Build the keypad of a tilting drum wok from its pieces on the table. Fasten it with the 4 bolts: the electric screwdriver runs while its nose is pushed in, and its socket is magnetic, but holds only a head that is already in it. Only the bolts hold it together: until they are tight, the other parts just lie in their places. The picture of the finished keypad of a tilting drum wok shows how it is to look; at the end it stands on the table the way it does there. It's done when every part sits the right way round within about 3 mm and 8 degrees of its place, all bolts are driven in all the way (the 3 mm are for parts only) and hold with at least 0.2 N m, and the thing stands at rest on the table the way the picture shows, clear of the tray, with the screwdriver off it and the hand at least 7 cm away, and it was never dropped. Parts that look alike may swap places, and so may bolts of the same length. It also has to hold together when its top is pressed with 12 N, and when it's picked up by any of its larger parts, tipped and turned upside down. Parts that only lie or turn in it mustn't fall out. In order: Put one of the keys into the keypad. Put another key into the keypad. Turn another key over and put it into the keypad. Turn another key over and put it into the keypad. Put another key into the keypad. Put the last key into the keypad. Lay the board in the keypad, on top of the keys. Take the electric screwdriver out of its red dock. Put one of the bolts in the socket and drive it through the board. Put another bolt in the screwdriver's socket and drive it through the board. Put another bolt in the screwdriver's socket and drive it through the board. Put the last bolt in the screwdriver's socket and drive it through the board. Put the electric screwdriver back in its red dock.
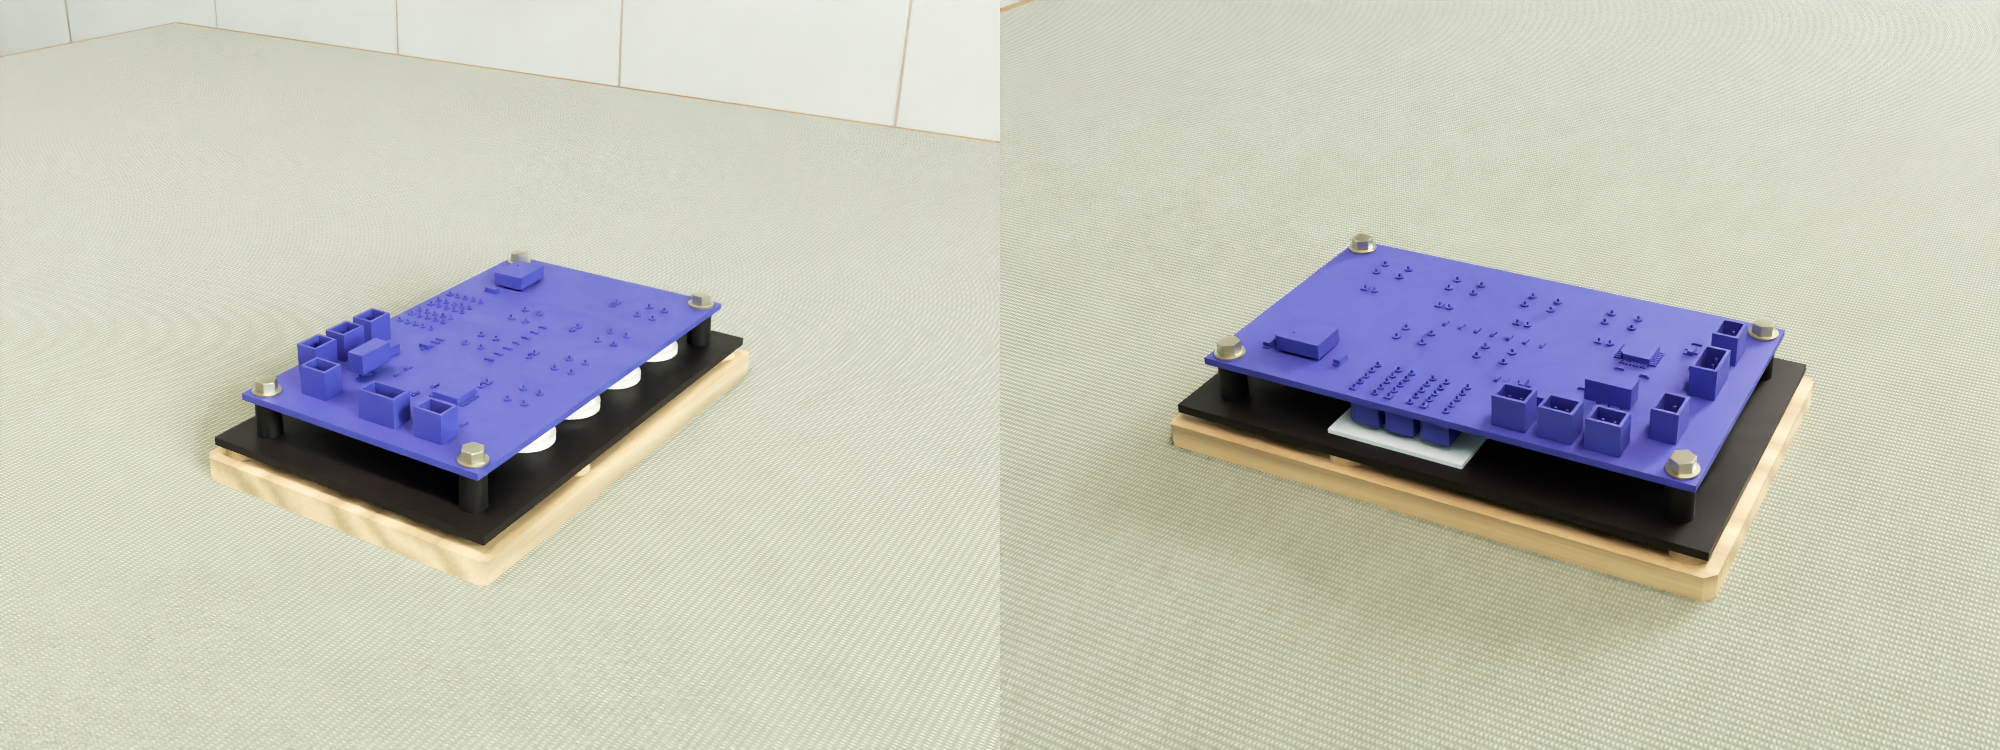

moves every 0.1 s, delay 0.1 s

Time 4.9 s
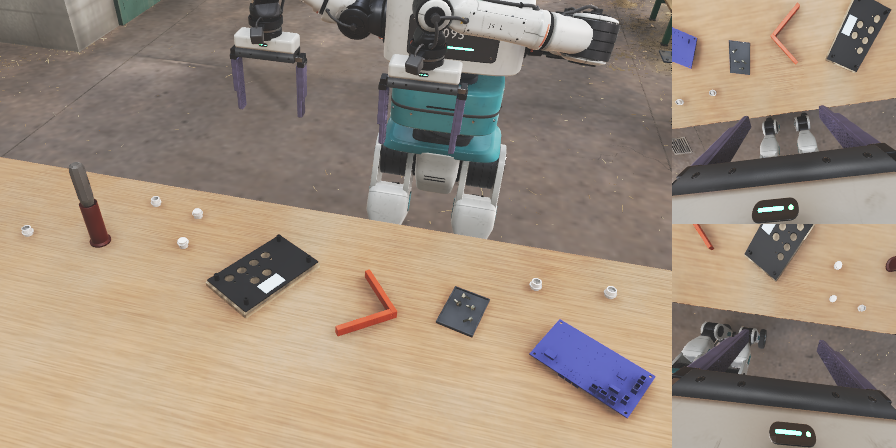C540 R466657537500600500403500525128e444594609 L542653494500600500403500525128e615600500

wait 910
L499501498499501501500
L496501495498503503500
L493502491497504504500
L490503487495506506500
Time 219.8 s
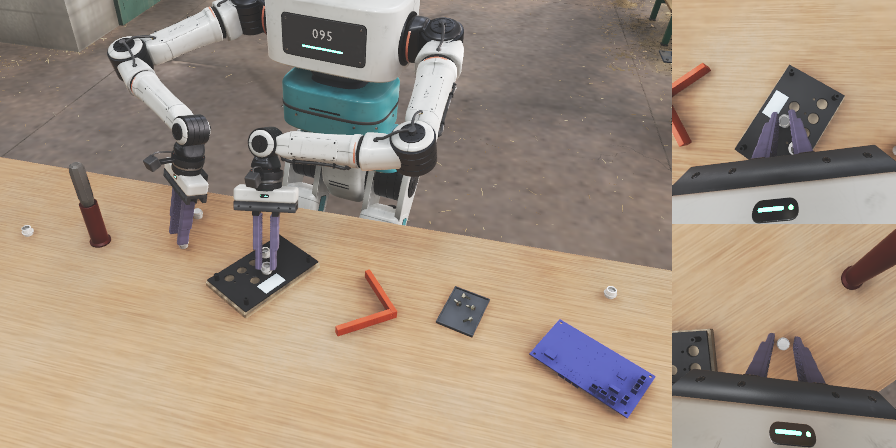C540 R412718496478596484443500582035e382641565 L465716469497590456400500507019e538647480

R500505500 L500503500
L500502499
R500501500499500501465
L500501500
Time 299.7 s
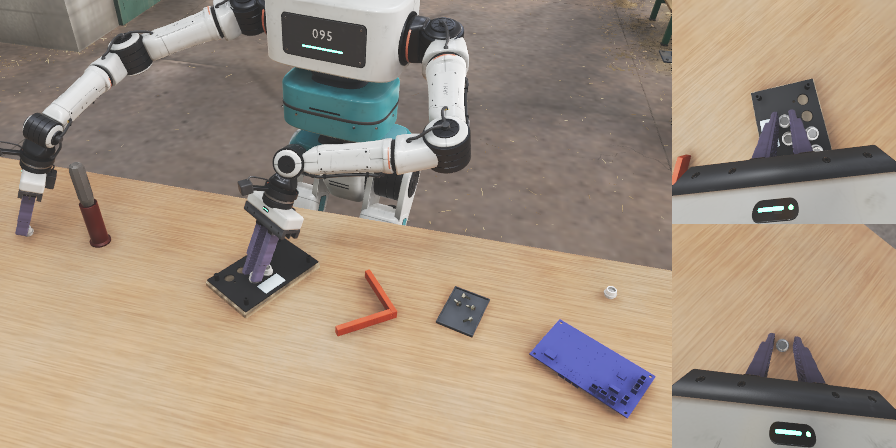C540 R318720506459590486469500595035e376644582 L457717464466590471434500575019e553642476

hold
L500501500
hold
hold
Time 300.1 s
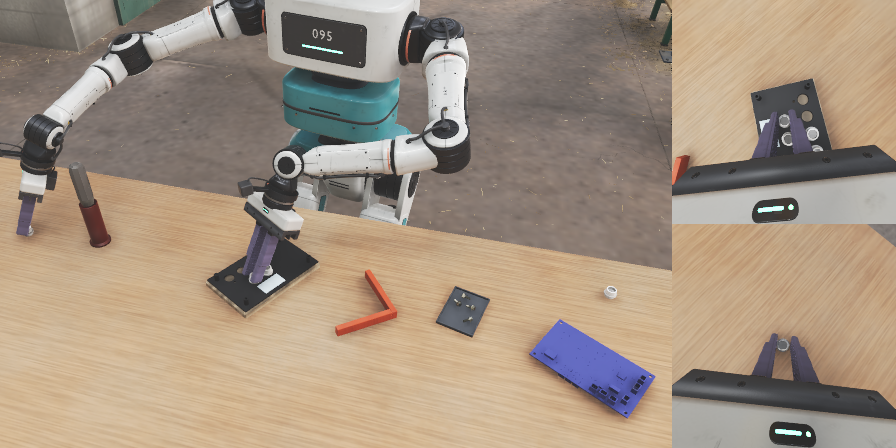C540 R318720506459590486469500595020e376644582 L457717464466590471434500575019e553642477

hold
hold
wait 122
L500501500501501500516
hold
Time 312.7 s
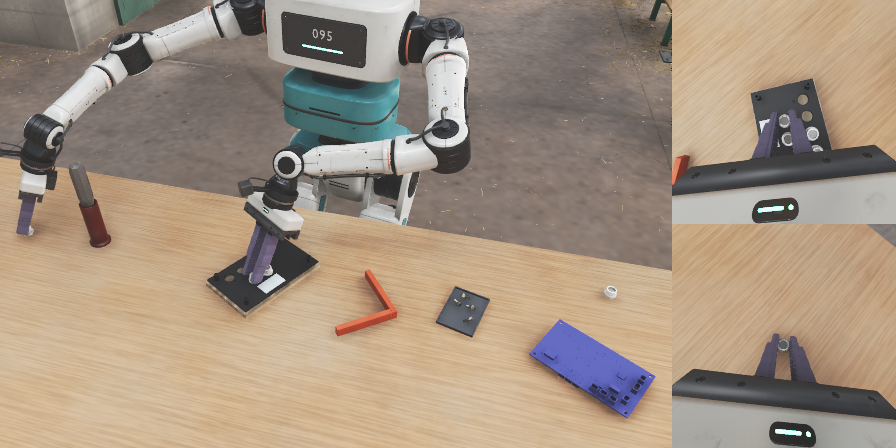C540 R318720506459590486469500595019e376644582 L457717464466590471434500576019e553642476

L500501500500500500500
hold
L500499500
R500497500 L500496500
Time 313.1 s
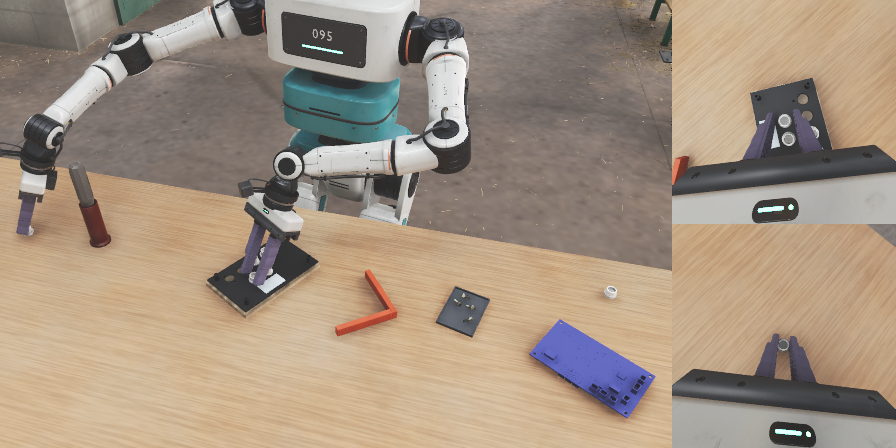C540 R318720506459590486469500595019e376644582 L457717464466590472435499576035e553642476

R500493500 L500492500
R501487499 L503488500501499500500
R502480499500499500500 L508485499501497500500
R504471499500498500500 L517484499503493500500
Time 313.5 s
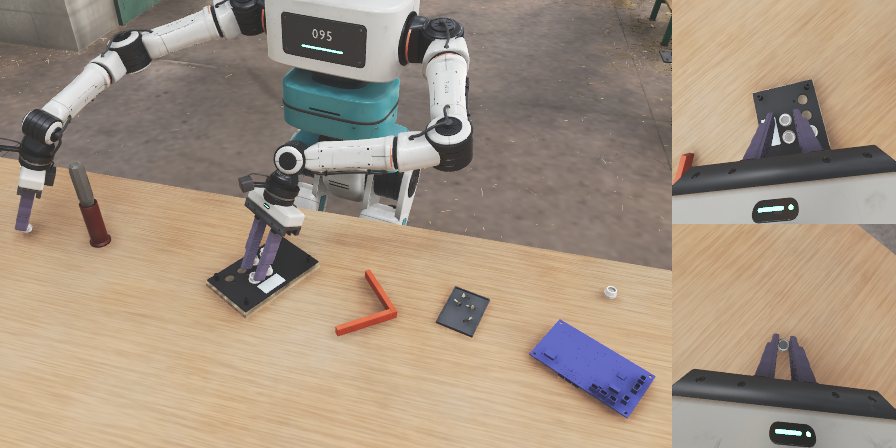C540 R318716506459590486469500595019e376643582 L458713464466590472434499575035e554640476

R508465499501496499500 L527486500505490500500
R513459497501494499500 L538490499506486499500
R516456496501493499500 L547494499508482499500
R519453495501492498500 L553497499509479499500
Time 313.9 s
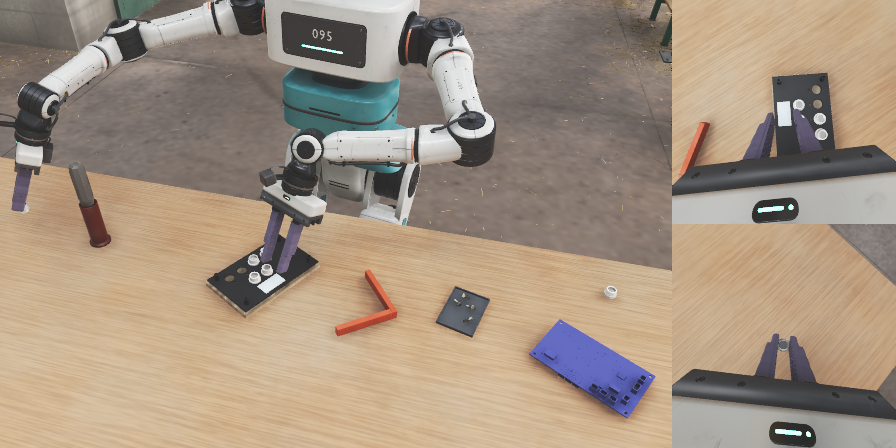C540 R323697505461590483460500592019e373636587 L475708464473593474419493558035e567637476

R521451494502491498500 L557500498509478499500e542493507
R523452494502491498500 L560501499509477498500
R526453493501490498500 L560501499509477498500
R529454492501490498500 L560501499508477497500
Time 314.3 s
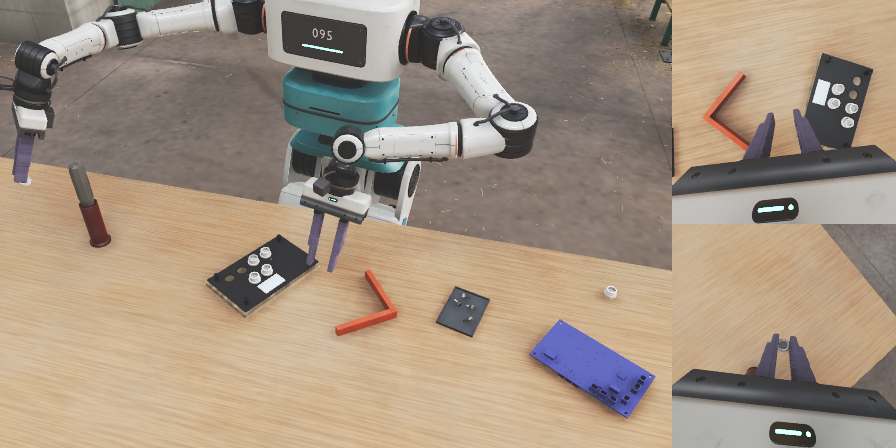C540 R334676502466592479447500585019e372629587 L501708463483596478404488526035e587634480

R531456492502490499500 L559500499507477497500
R535460490501490499500 L559500499506477497500
R538463490501490499500 L559501499506477496500
R541466489501490498500 L559501499506476496500
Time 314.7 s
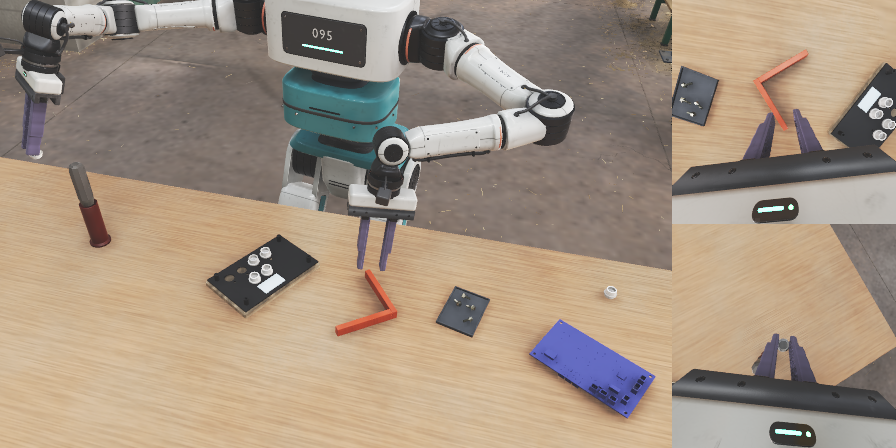C540 R347660499470592476436499577019e373624585 L524708463492598483401491495035e600633487

R543469488501490498500 L559501499505476496500
R546473488500490499500 L560501499504477495500
R549478488500490499500 L559500498503477495500
R550485487500490499500 L559499498502476495500
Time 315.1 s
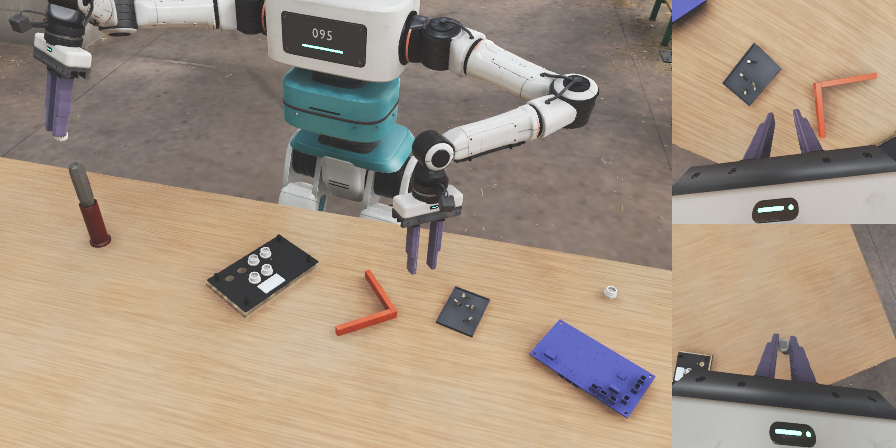C540 R369645493476593472424500565019e375618577 L553708462504599489411499455035e617629501

R551491486500490499500e507487484 L559500499502476495500
R553497486500490499500 L559500499502476494500
R553502486500490499500e508493483 L559499499501477494500
R552510486500490499500 L559499499500477494500
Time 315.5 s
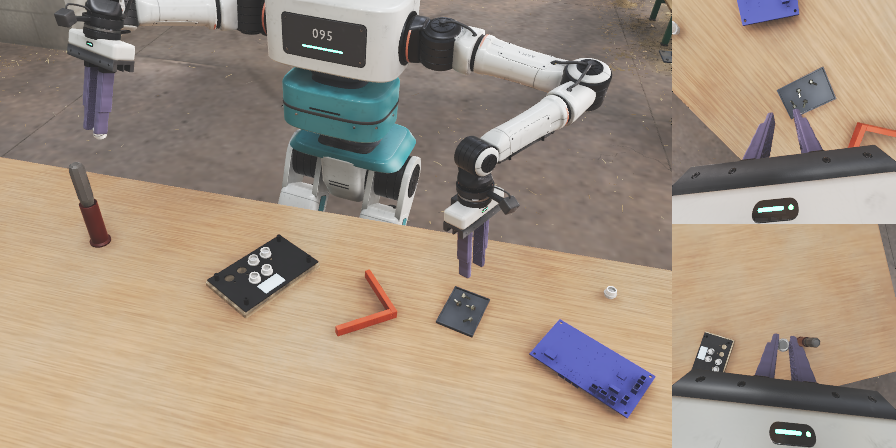C540 R392644487481593469415500553019e379614569 L579707462515599495433506426035e626626512

R551515487499490499500 L559499500499476493500
R549521487499489499500 L558499499498477492500e509499518
R547525488499489499500 L558499499498477492500
R545530488499490499500 L558499498498477493500
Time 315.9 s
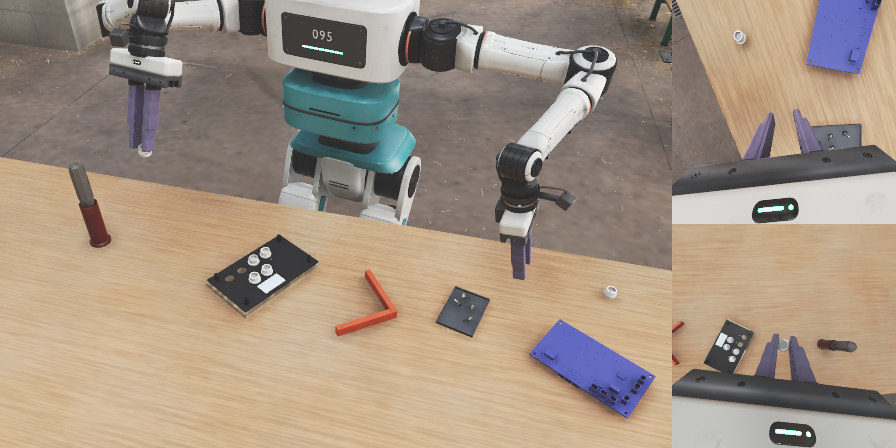C540 R414652481487593466408501539019e383618561 L605707462526597501464510407035e630624521

R542533489499490500500 L559499498497477492500
R538537490499490500500 L559499499496478492500
R535539490498490500500 L558499498496478492500
R532543492498490500500 L554501498496479492500
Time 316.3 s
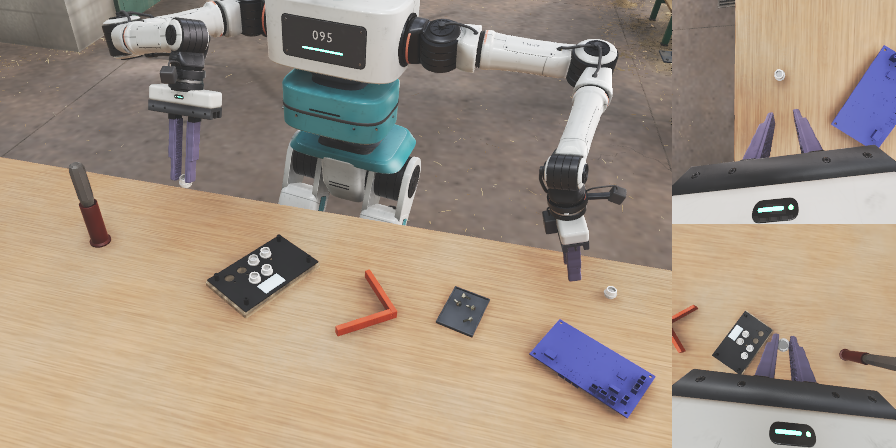C540 R431668477492592462403501524019e387625554 L631707461535593507500507400035e631623525

R529545493498490500500 L548505499496482492500
R527547494498490500500 L539508499496486493500
R525547494498490500500 L529511499497490495500
R522547495498491500500 L518513499498494497500
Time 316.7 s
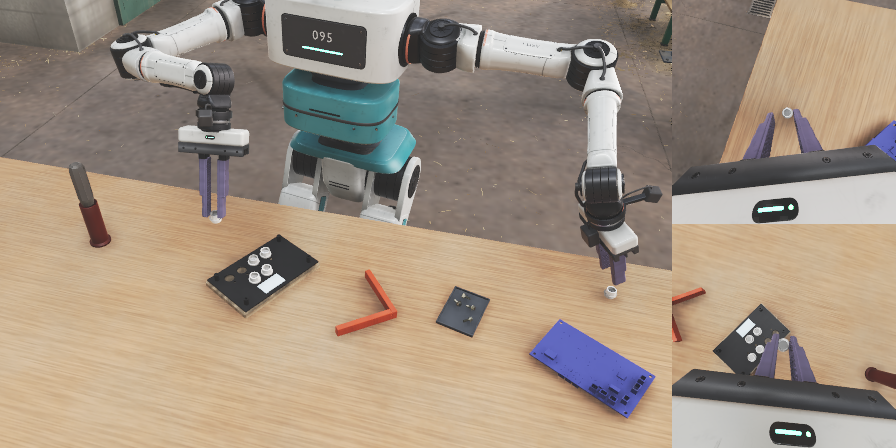C540 R443689474497591459400501509019e390636551 L649710461541590511523501403035e631623523

R519545496498492500500 L509513500499497498500
R516541497499493500500 L503511500
R512535497499495500500 L500508499
R507528498499497500500
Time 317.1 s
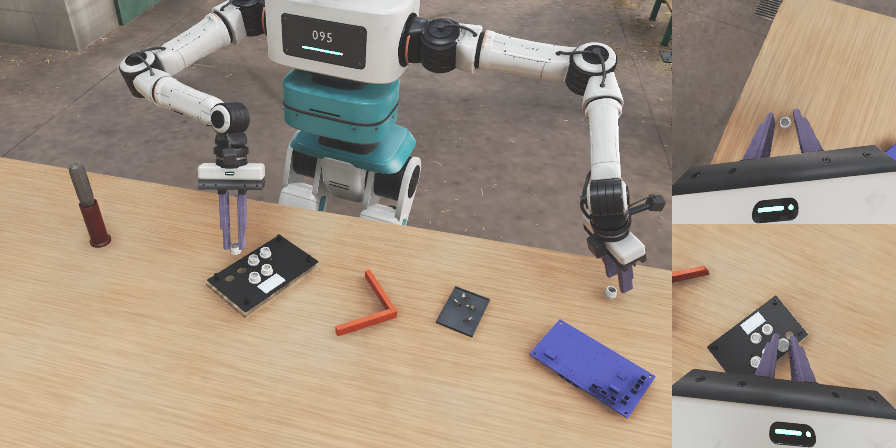C540 R450707472501591458400501499019e393645550 L651715460543590511526500403035e630624521

R503520499499498500500
R501513499
R500508500
hold
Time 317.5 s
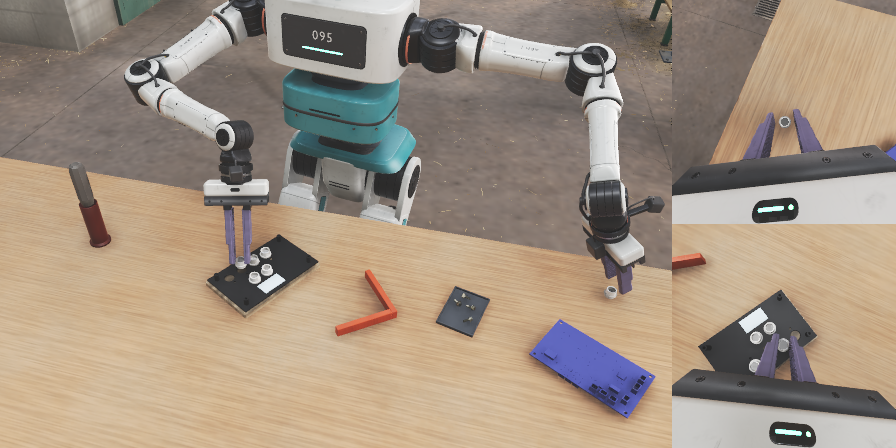C540 R451714472502590457400501497019e394648551 L651715460543590511526500403035e630624521

hold
hold
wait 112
R500502500 L500503501500499500500
R500504499500500501500 L499507501
